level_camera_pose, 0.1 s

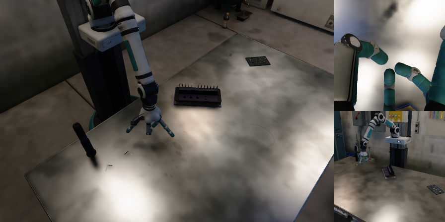R -87 885 634, -1 99 -10, 13 10 99, 18, tips 0 -17 130, 107 -35 134, 10 13 131, -10 14 130, -109 -35 133. Base. Camera 973, -1 76 65, 100 1 0
R478721409499599490513510599018t500500500i500500500m500500500r500500500l500500500 B500500500

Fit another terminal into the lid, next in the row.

R470721398499600492514508599019t500501501i502499498m499500500l499499499
